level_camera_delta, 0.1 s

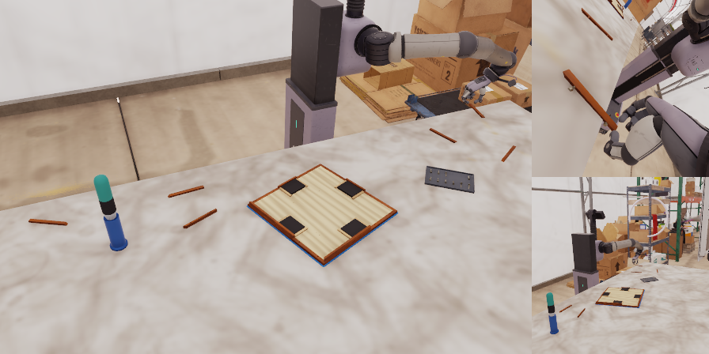R 820 910 1655, -1 100 1, -100 -1 -9, 10, tips 15 24 90, 15 56 92, 6 37 62, -8 34 55. Base. Camera 914, 0 61 79, 100 0 0

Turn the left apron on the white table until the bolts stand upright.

R501509497500500499501t500500500m499501499r500500500 B500500500
